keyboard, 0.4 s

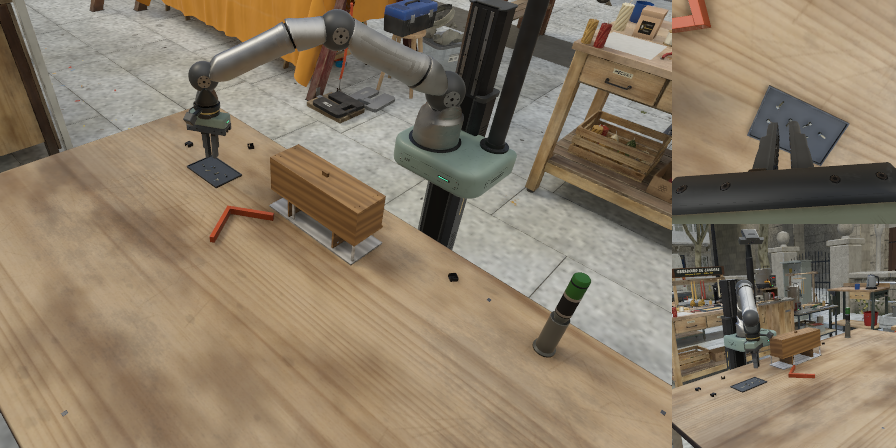R -311 766 1197, -1 100 -4, -98 0 22, 11. Base. Camera 1620, 4 65 76, 100 -6 0

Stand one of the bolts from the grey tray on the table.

> d6 f24 s3 k8 e27 j5
